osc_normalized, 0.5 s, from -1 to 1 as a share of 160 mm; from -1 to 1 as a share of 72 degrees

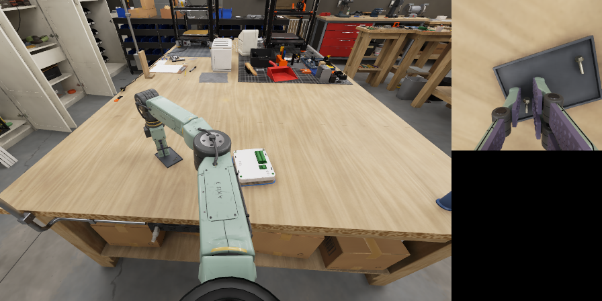R 838 312 21, 0 0 -100, -89 -46 0, 14. Base. Camera 239 4 564, 75 3 -66, 5 -100 0

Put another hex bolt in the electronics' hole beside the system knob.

[0.006, -0.003, 0.006, 0.000, -0.002, 0.001, 0.88, 0.000, 0.000, 0.000]
